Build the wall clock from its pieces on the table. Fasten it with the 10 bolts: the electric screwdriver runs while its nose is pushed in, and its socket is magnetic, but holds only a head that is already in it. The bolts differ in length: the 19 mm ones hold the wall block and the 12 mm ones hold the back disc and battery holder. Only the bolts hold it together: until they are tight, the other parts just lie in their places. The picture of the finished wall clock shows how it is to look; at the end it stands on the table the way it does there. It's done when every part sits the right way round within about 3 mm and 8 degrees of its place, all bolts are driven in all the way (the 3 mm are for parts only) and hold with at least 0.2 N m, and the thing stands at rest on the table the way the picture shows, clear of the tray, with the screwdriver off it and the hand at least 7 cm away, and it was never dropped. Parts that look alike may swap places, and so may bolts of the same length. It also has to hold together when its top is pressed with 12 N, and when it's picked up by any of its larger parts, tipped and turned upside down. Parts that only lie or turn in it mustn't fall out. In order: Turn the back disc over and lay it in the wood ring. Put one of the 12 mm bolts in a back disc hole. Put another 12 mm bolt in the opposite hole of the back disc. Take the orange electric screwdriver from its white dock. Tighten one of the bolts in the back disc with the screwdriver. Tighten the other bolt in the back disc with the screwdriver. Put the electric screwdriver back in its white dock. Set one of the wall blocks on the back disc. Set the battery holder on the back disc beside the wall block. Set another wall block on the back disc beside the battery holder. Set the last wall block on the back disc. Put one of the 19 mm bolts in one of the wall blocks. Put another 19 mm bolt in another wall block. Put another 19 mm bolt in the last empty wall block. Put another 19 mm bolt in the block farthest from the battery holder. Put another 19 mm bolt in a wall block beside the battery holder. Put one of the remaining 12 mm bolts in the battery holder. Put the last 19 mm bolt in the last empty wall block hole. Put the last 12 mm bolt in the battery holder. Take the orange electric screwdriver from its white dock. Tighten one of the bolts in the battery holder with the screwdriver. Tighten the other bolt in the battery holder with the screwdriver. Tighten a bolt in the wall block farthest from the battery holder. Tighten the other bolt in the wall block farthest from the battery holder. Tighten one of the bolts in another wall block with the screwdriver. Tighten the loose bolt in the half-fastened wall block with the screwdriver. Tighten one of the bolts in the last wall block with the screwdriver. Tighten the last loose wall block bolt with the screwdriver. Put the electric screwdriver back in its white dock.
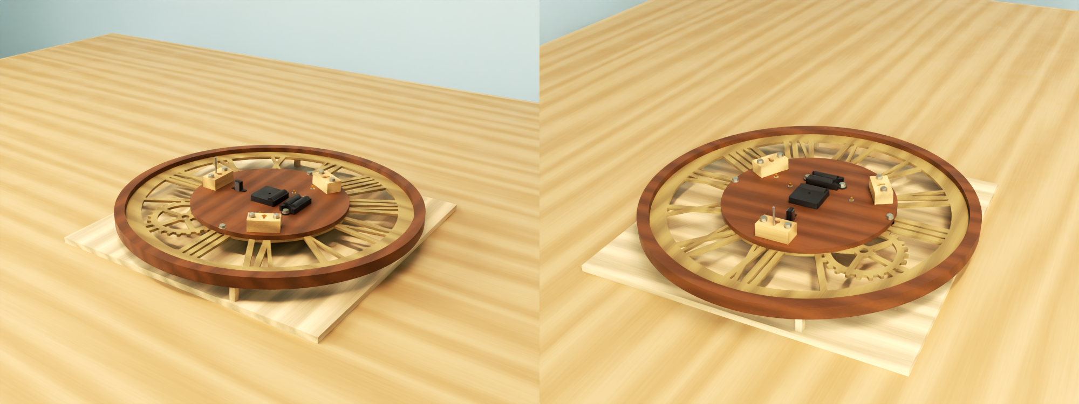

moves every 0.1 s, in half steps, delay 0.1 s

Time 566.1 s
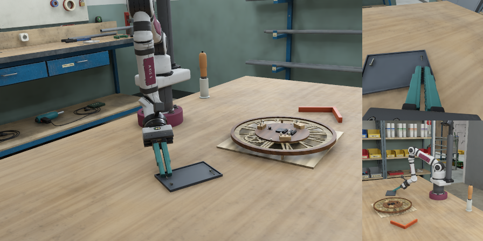C518 R484605457518553417402501479006

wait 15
R504488501501498498500
R513472503501494493500
R530460501498488486500
R547454499499480479500
R558454501499474473500
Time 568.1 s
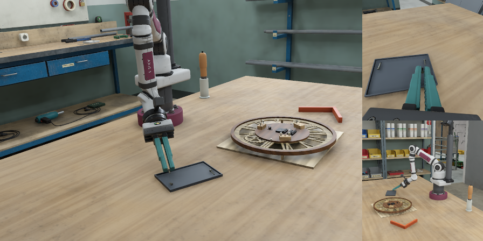C518 R487600458524553418403505475006

R562458503499470473500
R563462507500468474500
R564466510502466476500
R564470513502464478500
R563472515502464481500
